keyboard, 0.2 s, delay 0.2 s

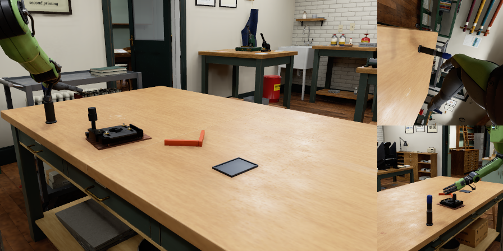R -458 209 1192, 44 42 80, -87 -2 49, 96, tips 15 -12 123, 21 106 124, 4 106 126, -12 107 122. Base. Camera 389, 0 29 96, 100 1 0

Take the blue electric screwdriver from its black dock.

> d2 f1 s2 B 0 0 5.7
